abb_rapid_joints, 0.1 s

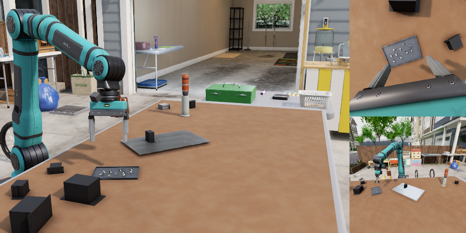R joints 27 3 106 -10 64 -123, 614 -325 112, 4 -20 -98, -98 -18 0, 95. Camera 1116 -1372 475, -25 94 -25, 97 26 0
MoveAbsJ [27.2,3.0,106.1,-10.4,63.8,-123.5], vmax, fine, tool0;
g_MoveTo 95.4;

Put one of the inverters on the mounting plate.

MoveAbsJ [32.5,7.0,101.0,-9.0,66.2,-122.8], vmax, fine, tool0;
